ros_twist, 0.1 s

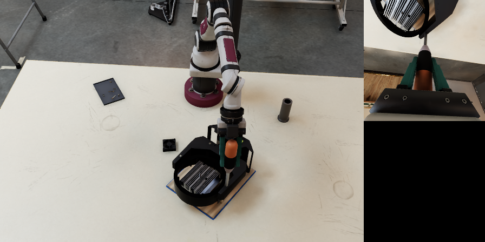R 555 101 247, 46 4 -89, -9 100 0, 35. Camera 1338 30 1267, -68 -6 -73, -9 100 0

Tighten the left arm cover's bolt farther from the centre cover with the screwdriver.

twist: {linear: {x: 0.000, y: 0.000, z: -0.008}, angular: {x: 0.00, y: 0.00, z: 0.00}}
gripper: {position: 0.025}
